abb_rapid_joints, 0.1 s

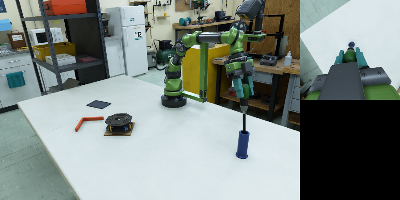R joints -57 44 36 47 -53 86 -14, 192 583 274, 12 37 -92, 95 -32 0, 36. Camera 946 965 590, -56 -73 -38, -77 63 -6
MoveAbsJ [-56.6,43.6,35.7,47.4,-52.9,85.5,-13.7], vmax, fine, tool0;
g_MoveTo 36.1;

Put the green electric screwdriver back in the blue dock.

MoveAbsJ [-56.1,44.2,35.8,49.1,-52.4,83.0,-12.3], vmax, fine, tool0;
g_MoveTo 0.5;
